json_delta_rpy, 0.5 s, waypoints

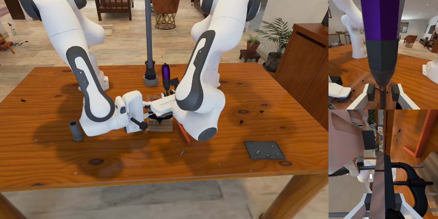R 446 -10 133, -40 92 0, 0 0 -100, 34. L 436 74 201, -93 -38 -5, -38 92 7, 28. Camera 1118 3 669, -78 6 -63, 7 100 1

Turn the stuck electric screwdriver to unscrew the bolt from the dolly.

{"right": {"position": {"x": 0.1, "y": 0.0, "z": 0.1}, "rotation": {"roll": 0.0, "pitch": -0.2, "yaw": -0.1}, "grip": 0.00}, "left": {"position": {"x": 0.0, "y": 0.0, "z": 0.1}}}
